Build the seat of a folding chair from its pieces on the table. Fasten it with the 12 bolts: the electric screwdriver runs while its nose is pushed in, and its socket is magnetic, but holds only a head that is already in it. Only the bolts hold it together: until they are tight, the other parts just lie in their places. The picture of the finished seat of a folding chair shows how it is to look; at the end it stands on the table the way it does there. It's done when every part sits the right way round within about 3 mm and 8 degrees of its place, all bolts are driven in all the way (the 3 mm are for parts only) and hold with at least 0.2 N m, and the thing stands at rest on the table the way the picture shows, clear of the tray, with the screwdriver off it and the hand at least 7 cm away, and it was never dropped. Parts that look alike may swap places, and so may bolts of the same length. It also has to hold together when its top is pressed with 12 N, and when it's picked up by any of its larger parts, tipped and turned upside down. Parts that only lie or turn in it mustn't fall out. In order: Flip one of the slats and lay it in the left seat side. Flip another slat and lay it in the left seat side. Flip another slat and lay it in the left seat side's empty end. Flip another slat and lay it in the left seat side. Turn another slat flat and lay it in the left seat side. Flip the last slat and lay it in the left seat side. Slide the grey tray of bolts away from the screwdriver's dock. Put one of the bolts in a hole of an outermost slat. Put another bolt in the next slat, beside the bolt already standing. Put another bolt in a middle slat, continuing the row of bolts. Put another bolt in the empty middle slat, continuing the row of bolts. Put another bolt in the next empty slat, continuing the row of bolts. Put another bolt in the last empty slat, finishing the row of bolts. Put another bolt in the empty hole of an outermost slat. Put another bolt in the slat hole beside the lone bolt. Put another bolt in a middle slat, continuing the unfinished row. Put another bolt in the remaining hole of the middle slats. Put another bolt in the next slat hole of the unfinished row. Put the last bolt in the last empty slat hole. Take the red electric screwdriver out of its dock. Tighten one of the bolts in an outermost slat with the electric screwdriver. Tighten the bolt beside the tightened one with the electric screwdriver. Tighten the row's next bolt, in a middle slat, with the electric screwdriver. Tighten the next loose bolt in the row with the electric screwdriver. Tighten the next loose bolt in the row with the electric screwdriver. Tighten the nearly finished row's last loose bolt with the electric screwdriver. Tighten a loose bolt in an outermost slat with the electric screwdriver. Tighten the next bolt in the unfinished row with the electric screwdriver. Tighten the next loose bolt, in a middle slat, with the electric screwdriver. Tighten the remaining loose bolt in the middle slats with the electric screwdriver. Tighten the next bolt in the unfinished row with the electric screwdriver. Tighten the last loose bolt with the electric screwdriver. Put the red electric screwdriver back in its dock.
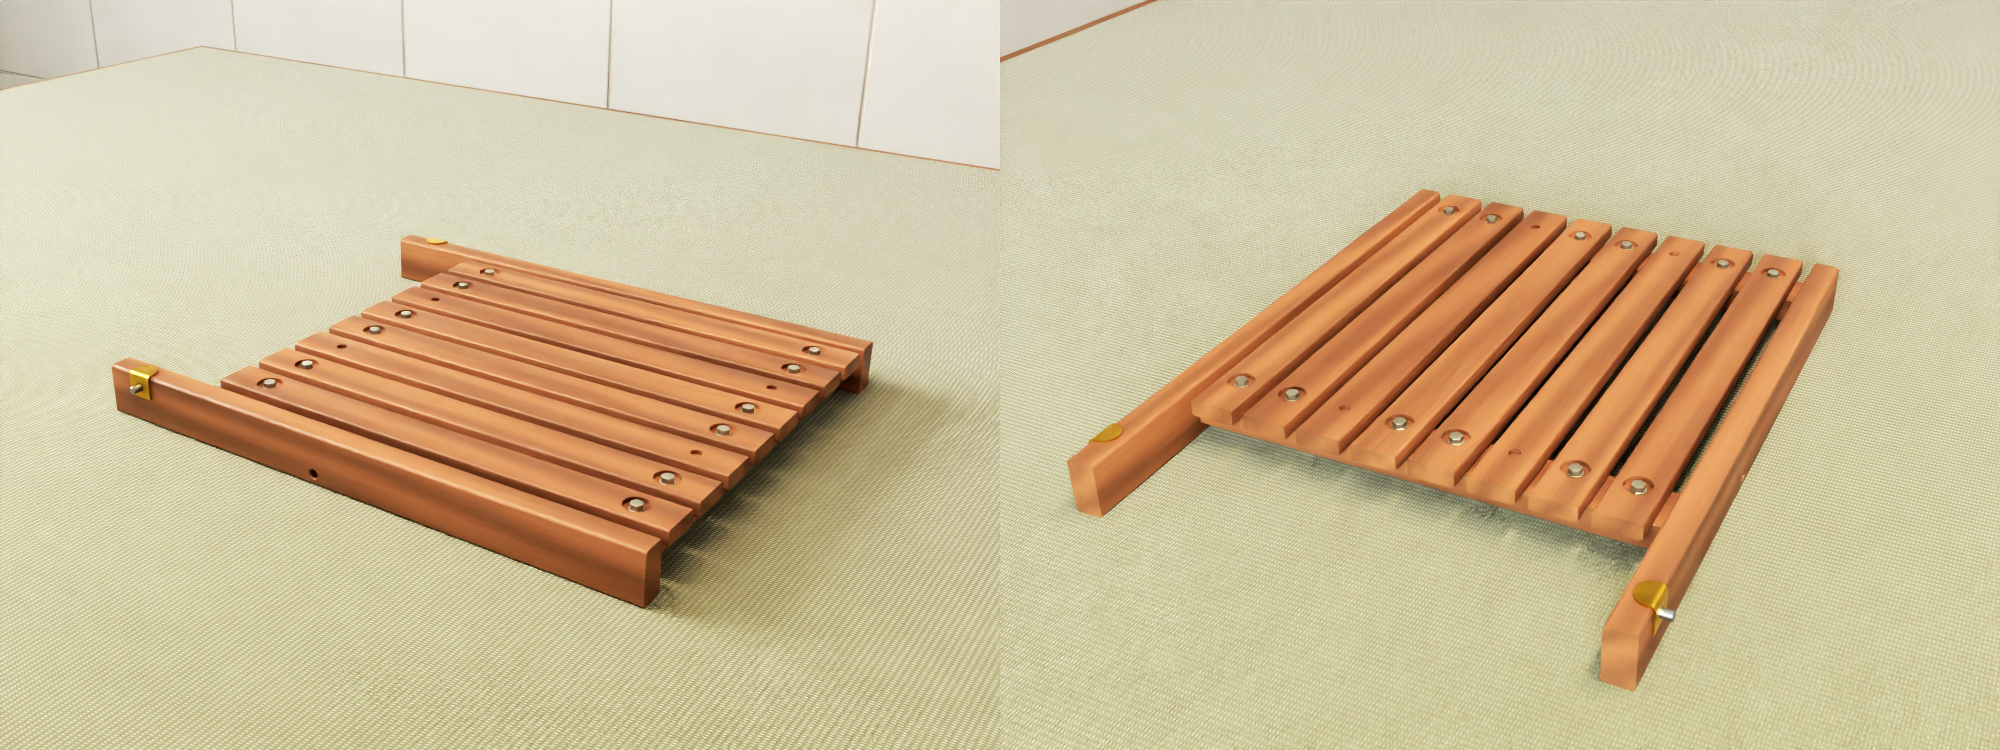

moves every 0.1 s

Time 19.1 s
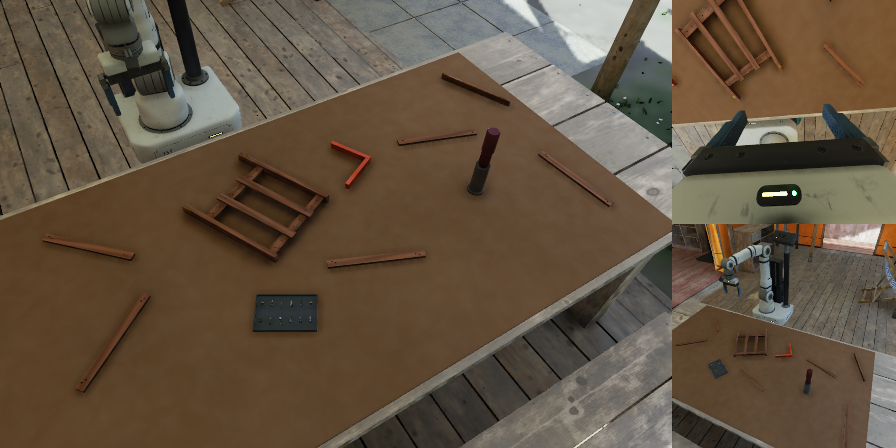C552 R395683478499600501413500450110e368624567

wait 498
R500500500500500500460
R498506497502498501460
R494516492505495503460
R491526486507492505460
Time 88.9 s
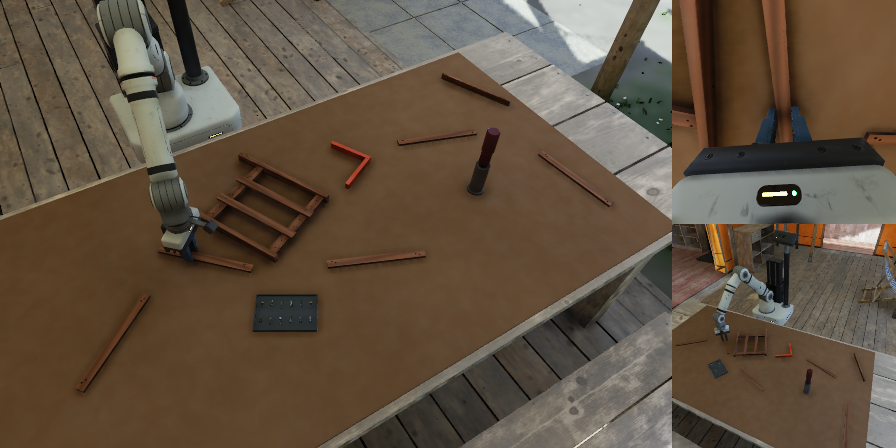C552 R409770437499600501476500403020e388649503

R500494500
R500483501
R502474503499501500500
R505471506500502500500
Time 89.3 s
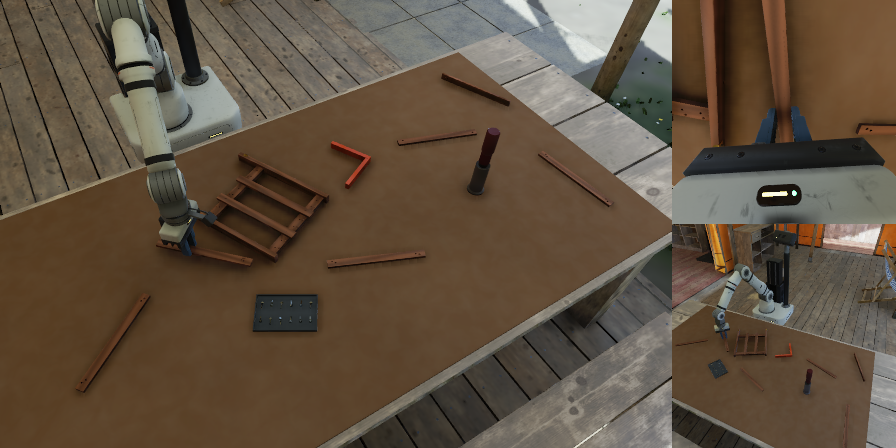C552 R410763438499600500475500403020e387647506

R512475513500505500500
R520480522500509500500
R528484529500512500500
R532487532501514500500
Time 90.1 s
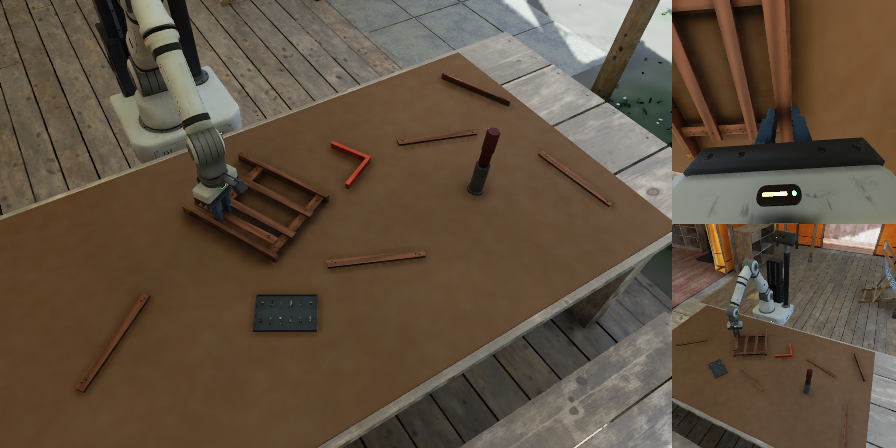C552 R430756459499600500447499415020e393638522

R509518507
R504519503501501500500
R501514500
hold
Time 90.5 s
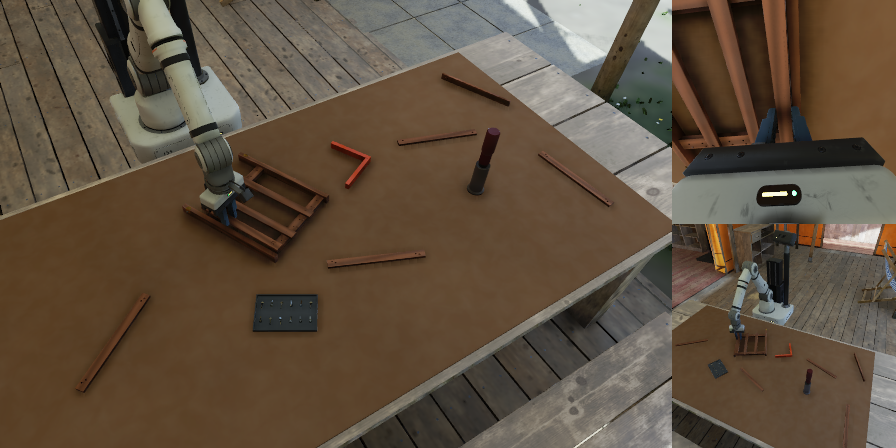C552 R432762460499600501445500416020e396641519

R500501500
hold
hold
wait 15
R500502501
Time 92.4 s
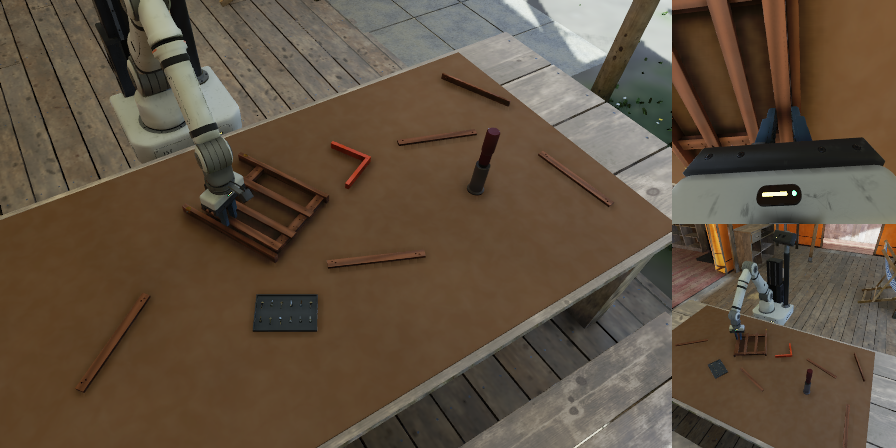C552 R432762460499600501445500416020e397641519

R501504502499500500500
R501505502
R501504502
R500503501500499499500
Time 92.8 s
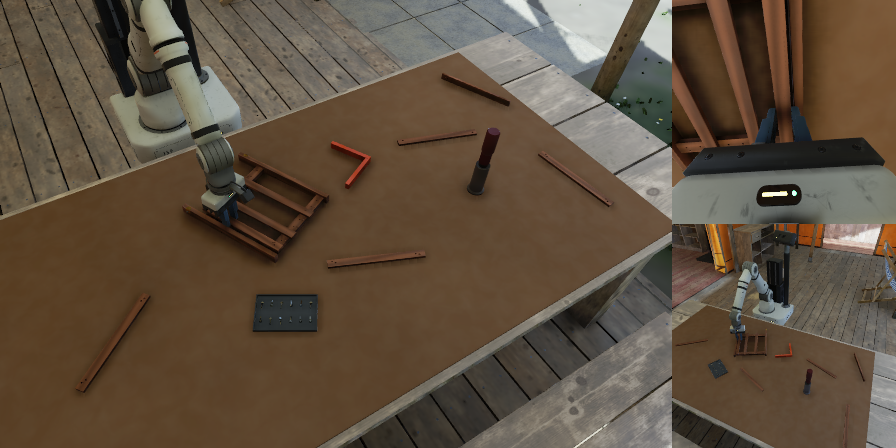C552 R432764461499600500445499416020e397641518

R500503500
R500502500500500500500
hold
R500500500
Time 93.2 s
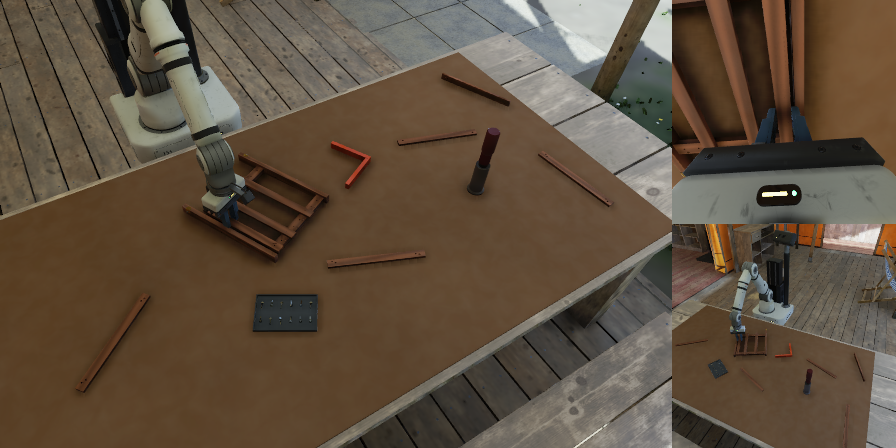C552 R432765461499600500446500416020e397642518

hold
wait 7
R500500500500500500514
R500500500500500500504
hold
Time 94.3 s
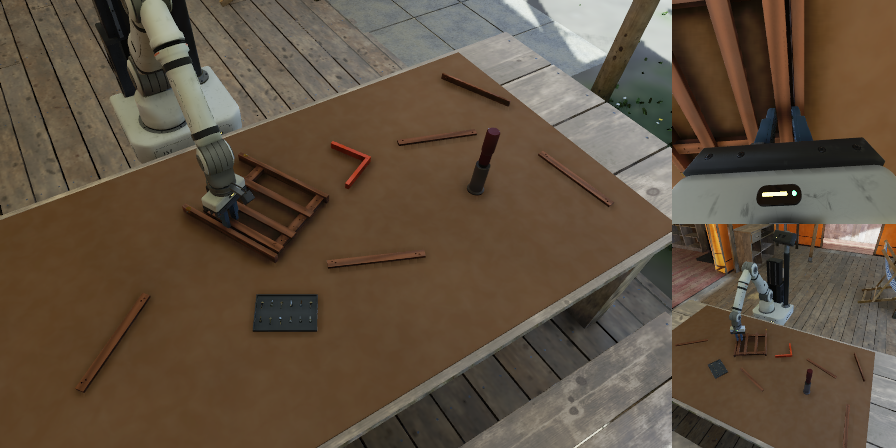C552 R432765461499600500446500416026e397642518

hold
hold
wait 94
R500497500
R500491500e500491500
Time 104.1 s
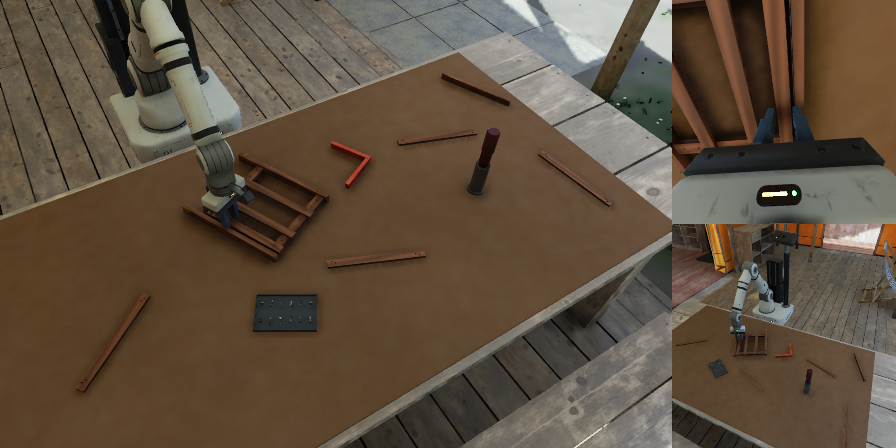C552 R432765461499600500446500416024e397642518

R500483500e501482499
R500477500e501475499
R500473500e501472499
R500469500e500468499
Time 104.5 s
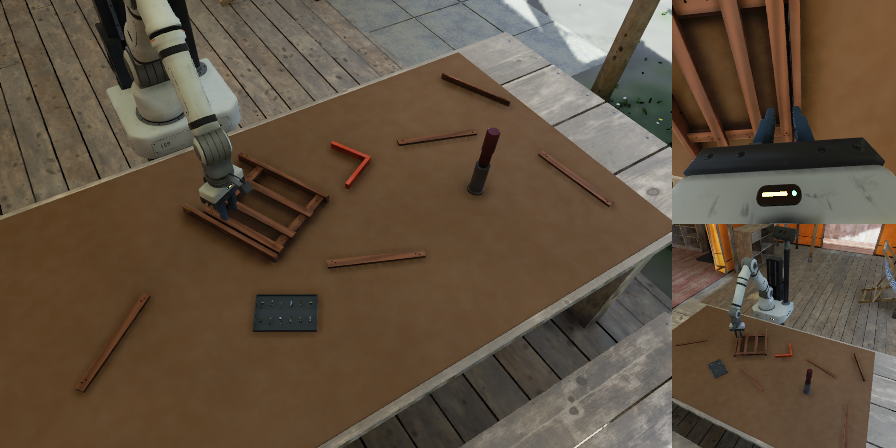C552 R432756461499600500446500416024e397633518

R500467500e501465498
R500467500e502463496
R500470500e503463494
R500475500e504465493
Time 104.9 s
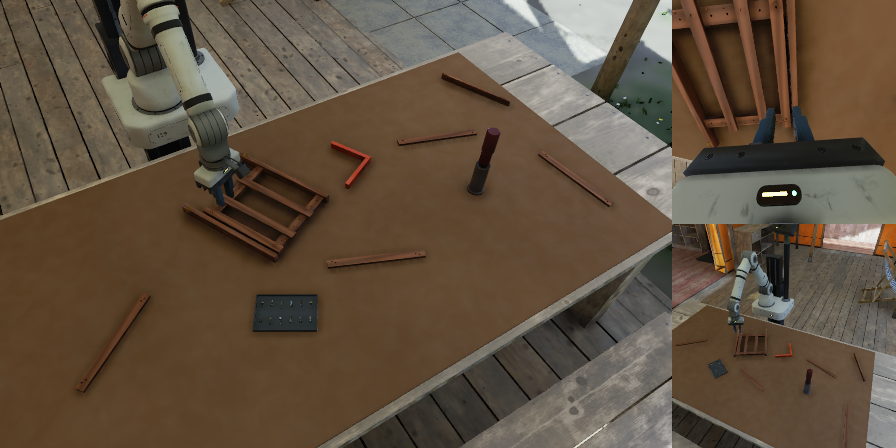C552 R432742461499600500446500416024e396621520

R500481500e505470492
R500488501e505477491
Re504486493
hold
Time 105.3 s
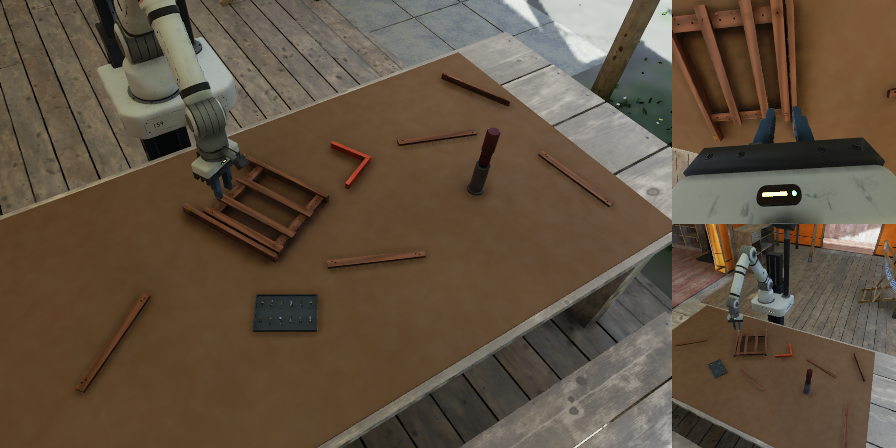C552 R432736461499600500446500416024e397613518

hold
hold
hold
hold
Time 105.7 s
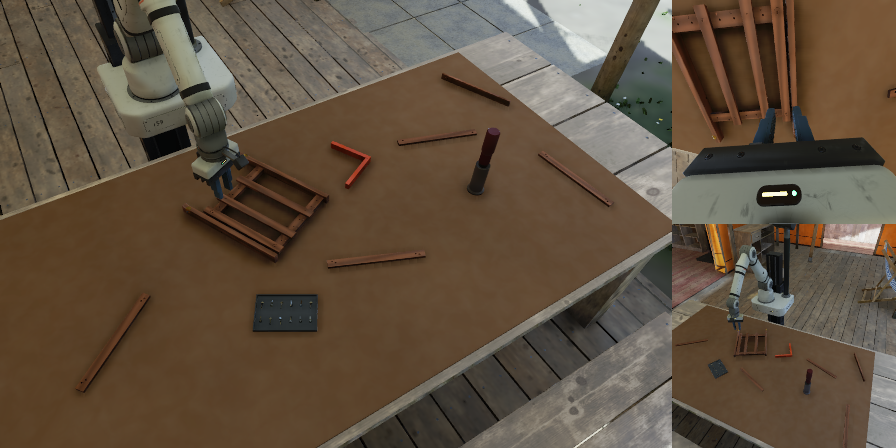C552 R432737461499600500446500416024e397613518

B499500503
R503500502500499500500 B494500511
R510499507500497500500 B486500526
R519498514500495500500 B478499543
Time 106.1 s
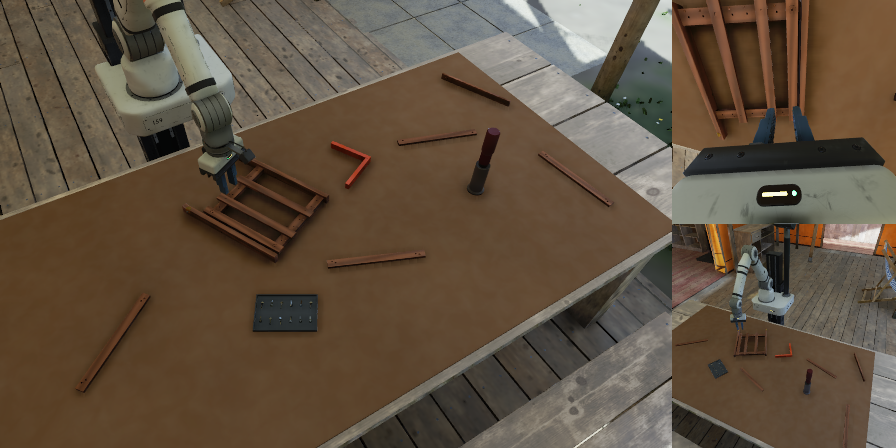C552 R436737468499600500451500413024e398613521

R526498520499494500500 B471500558
R529500522500493500500 B465500573
R528500525500493500500 B460499589
R527499527500493499500 B457500601
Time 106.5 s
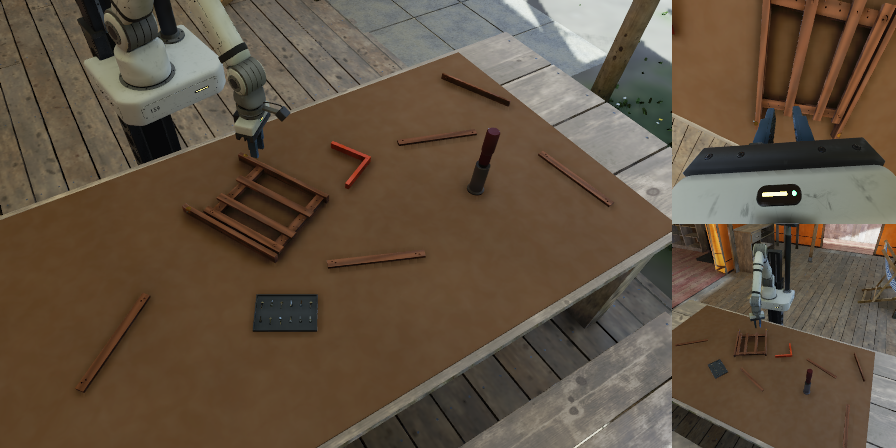C552 R451737502499600500472499404024e400613542

R523500526500493499500 B456500612
R518500523500494500500 B457500620
R513500519500496500500 B459499624
R508500513500497500500 B463499624
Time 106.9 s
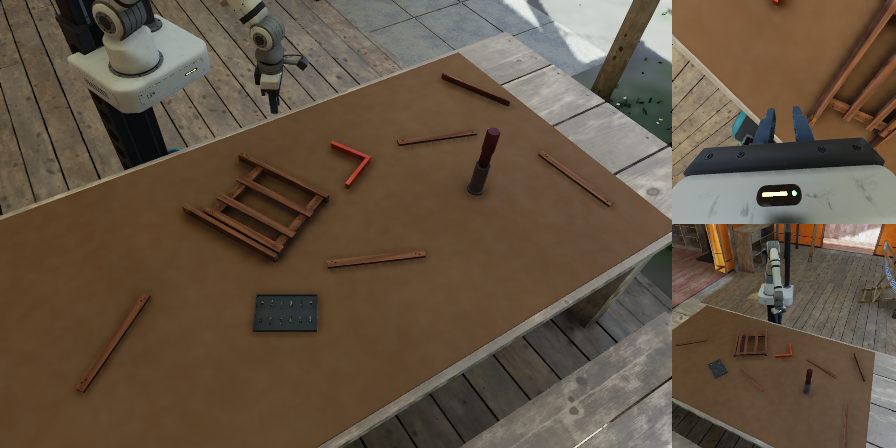C552 R458736546499600499499499400024e398613570

R503500504 B468499617
R496500492501501499500 B473499604
R491500479501504499500 B480499588
R489501468500507500500 B487498567
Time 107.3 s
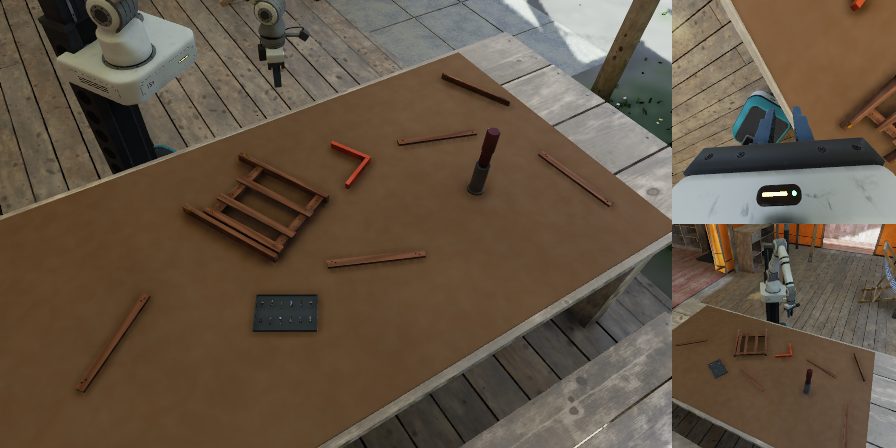C552 R457737571500600500514500401024e393613589

R486500459500508500500 B493497546
R485500457500508500500 B497497531
R486500462500507500500 B498497528
R490499478500505500500 B498498531
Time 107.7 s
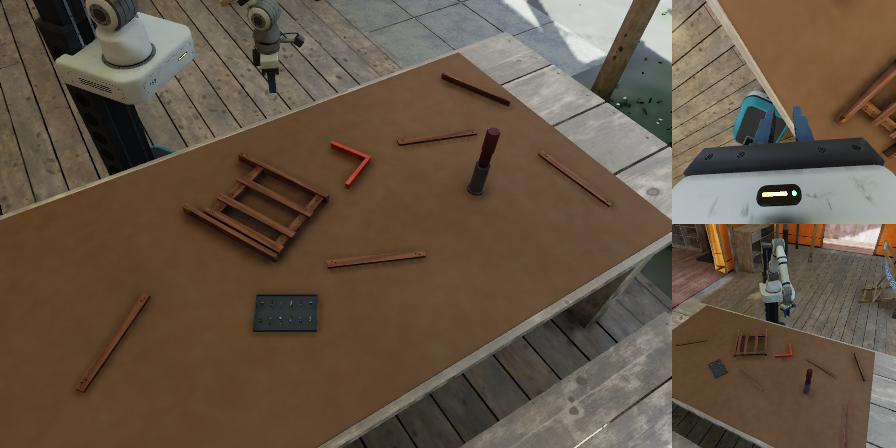C552 R454737564500600500510500401024e391613587

R497499494 B498498539
R503500507499499501500 B498499548
R506500516499497501500 B498500559
R506500521500496500500 B499500569
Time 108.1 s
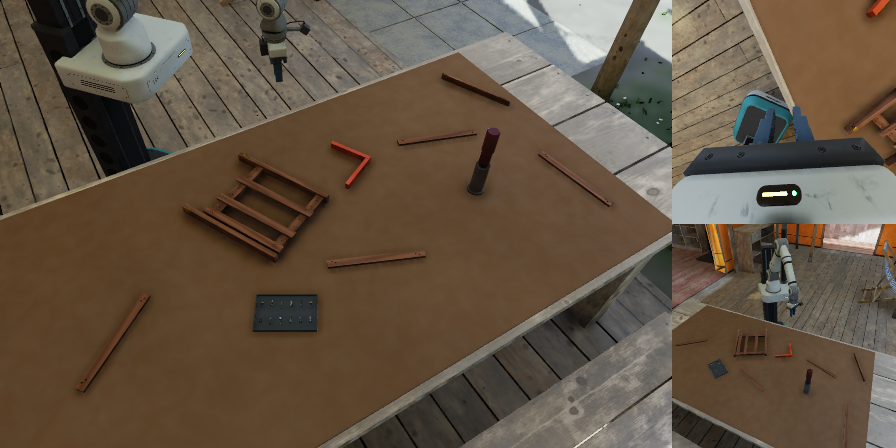C552 R458736580499600499522499402024e393613593

R506500523500495500500 B500501579
R505500524500495500500 B500502589
R503500524500495500500 B501503597
R500500523500496500500 B502505604
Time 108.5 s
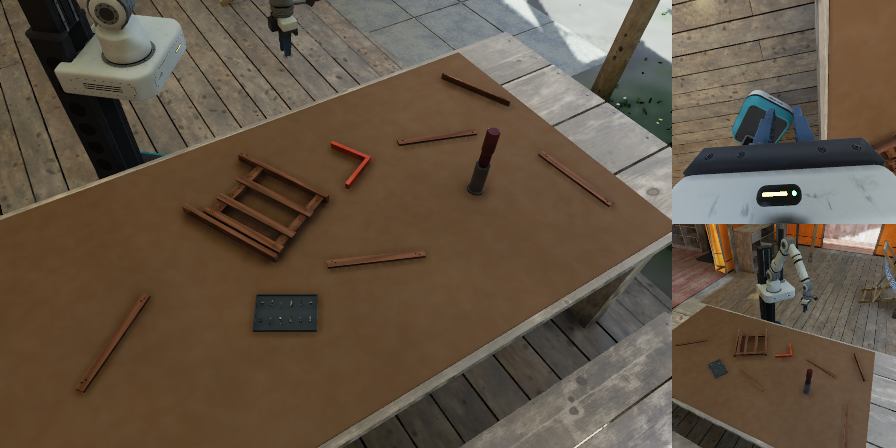C552 R461736614500600499546499411024e395613609

R500500520500497500500 B504508608
R500500517500497500500 B503508613
R498499513 B502509614
R497499508 B504514605
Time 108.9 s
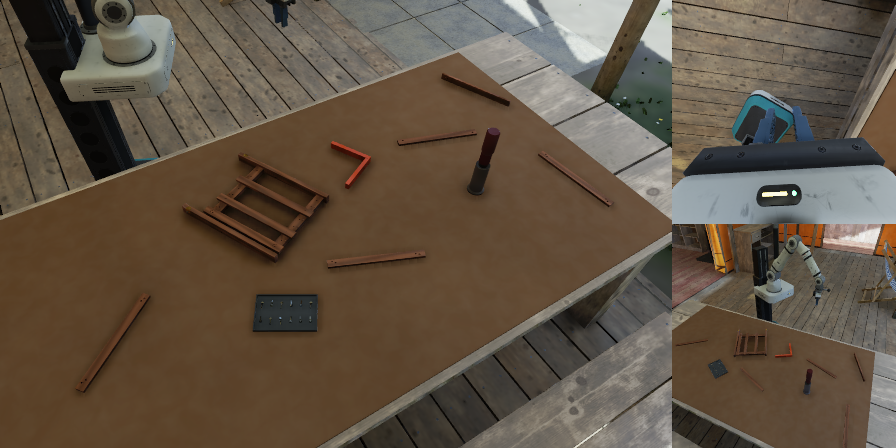C552 R454736655500600499570499429024e392613629

R502502503501501500500 B503516598
R502501496 B500514599
R498497493501501499500 B502519595
R504501497499502500500 B503524581
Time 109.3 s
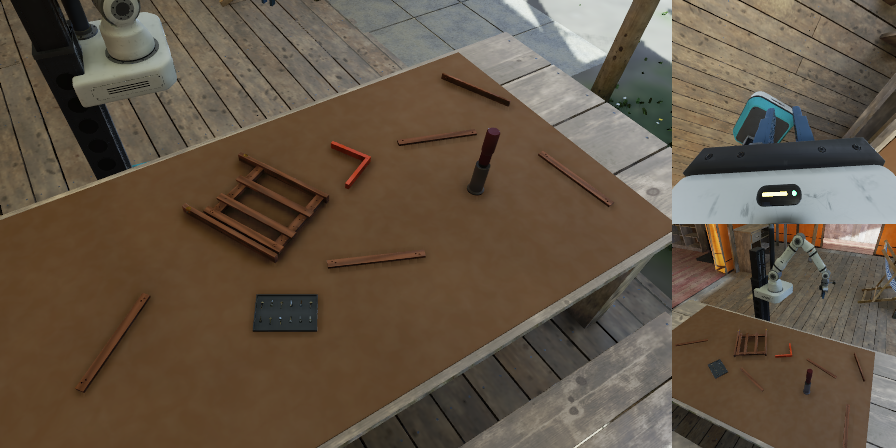C552 R441737687501600499585499448024e387613646

R509504494499504501500 B499520572
R507496482501504500500 B498522572
R507498489500504499500 B501528556
R511505496499504500500 B498526550
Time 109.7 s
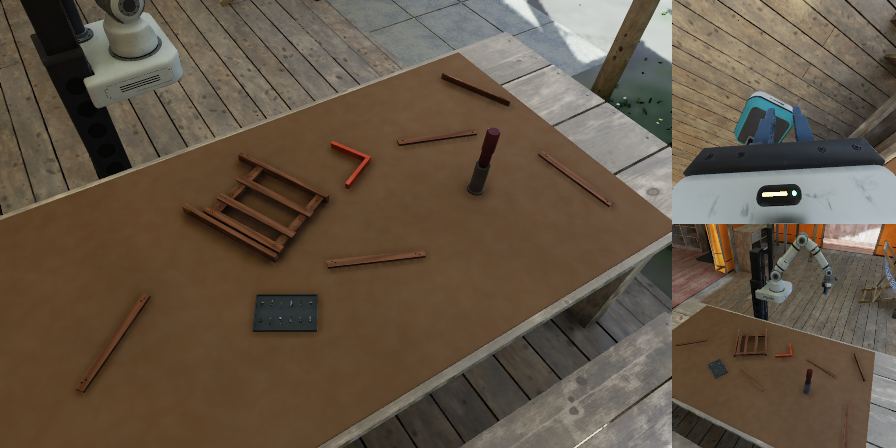C552 R431738703500600498592499460024e383613655

R509498486501503500500 B497526550
R507497489501503500500 B497530539
R507503496499503500500 B497530537
R505500493500502500500 B498531536
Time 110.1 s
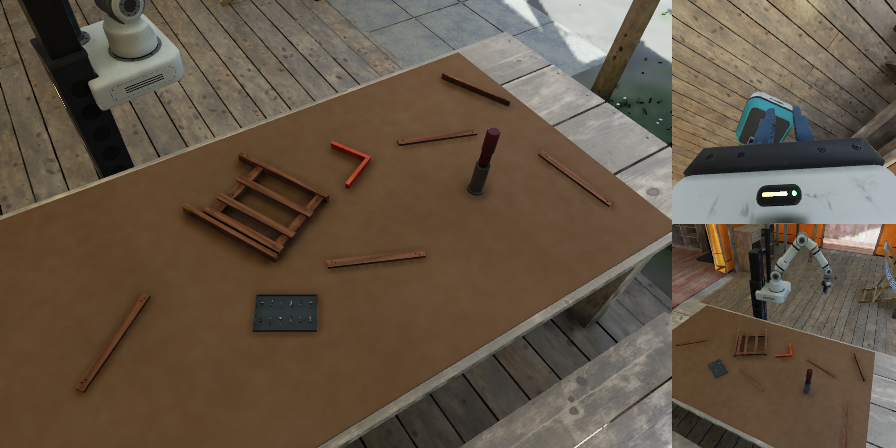C552 R426737706500600499593499464024e380613657

R505498493500502500500 B500532525
R509501493500503500500
R510500490500503500500
R508499489500503500500
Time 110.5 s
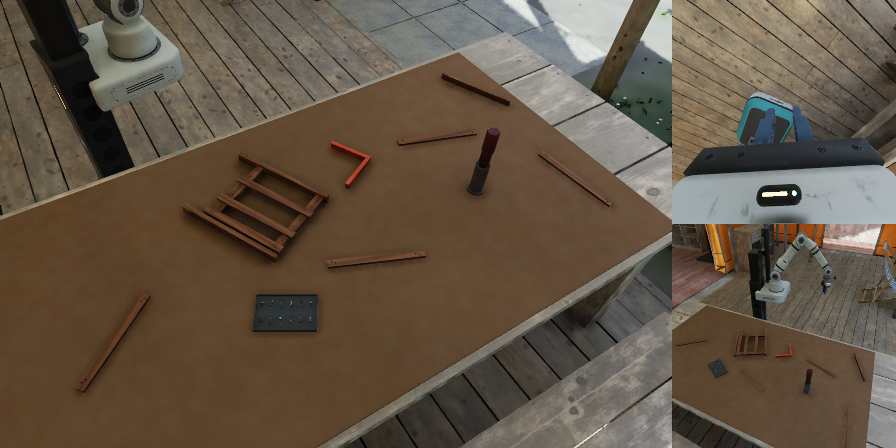C552 R427737704500600500593500462024e380613656

R506499494500502500500
R504500496
R503500497500501500500
hold
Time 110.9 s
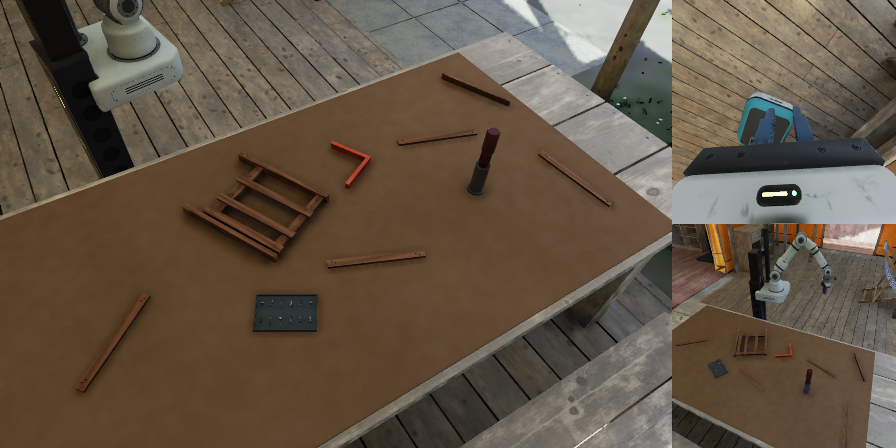C552 R428737702500600500592500461024e381613655

hold
R500500499
hold
R500499500 B500500500
